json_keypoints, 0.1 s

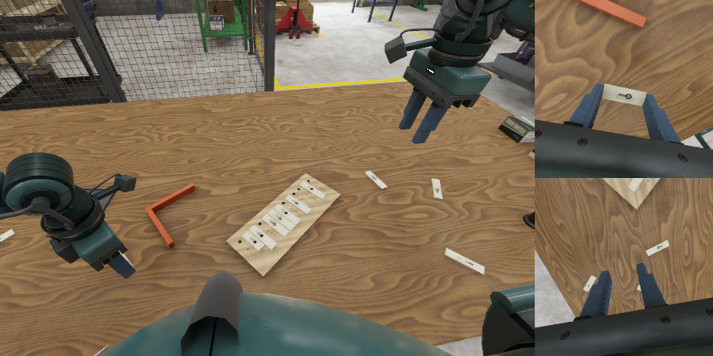R 421 -338 245, 0 0 -100, 100 -3 0, 34. L 346 227 71, -1 -1 -100, -77 -63 2, 53. Base. Camera 109 -13 493, 68 -12 -72, -17 -99 0
{"right": {"points": [421.5, -338.4, 365.0, 394.3, -337.3, 245.0, 448.4, -338.9, 245.0]}, "left": {"points": [347.5, 228.2, 190.8, 317.7, 204.1, 71.4, 374.1, 250.4, 70.3]}, "base": [0.0, 0.0, 0.000]}

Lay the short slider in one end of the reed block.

{"right": {"points": [421.2, -338.7, 363.6, 394.1, -337.5, 243.6, 448.2, -339.1, 243.6]}, "left": {"points": [350.1, 176.4, 190.0, 322.2, 153.5, 70.5, 376.2, 196.9, 69.6]}, "base": [0.0, 0.1, 0.000]}
